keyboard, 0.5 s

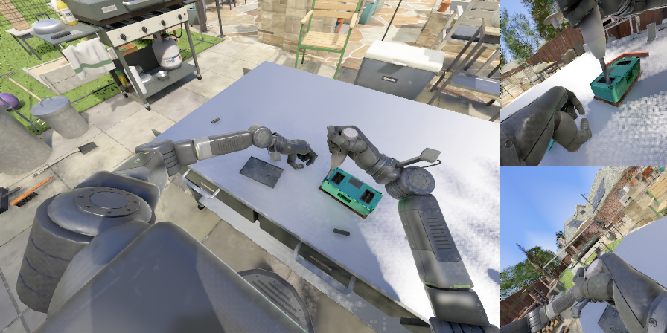R 174 340 348, -100 -3 9, 10 -20 97, 0, tips 37 64 103, 20 35 73, 6 33 73, -9 28 70, -21 27 69. L 186 552 418, 38 91 -17, -91 33 -25, 1, tips 18 -35 106, 18 -59 108, 6 -43 74, -10 -40 66, -21 -39 59. Base. Head 36 50. Camera 589, -3 79 61, 100 3 0

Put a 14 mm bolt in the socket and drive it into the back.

R> a1 f1 s1 middle -2 0 0 little -1 0 1
